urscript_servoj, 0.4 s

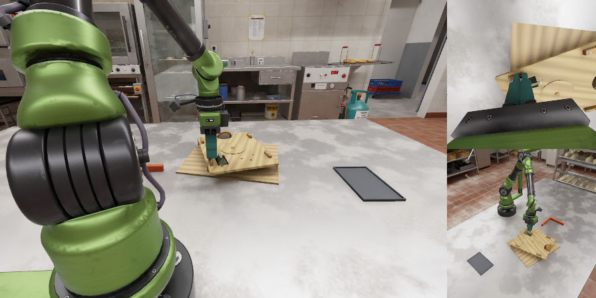R joints -24 28 -48 119 15 52 33, 339 -103 62, 0 -1 -100, 100 3 0, 5. Camera -174 -122 314, 90 -2 -43, -3 -100 -1
servoj([-0.4217, 0.4873, -0.8404, 2.0845, 0.2633, 0.9154, 0.5675])
rq_move(242)

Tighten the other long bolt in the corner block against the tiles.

servoj([-0.4184, 0.4894, -0.8392, 2.0812, 0.2636, 0.9172, 0.5652])
rq_move(226)
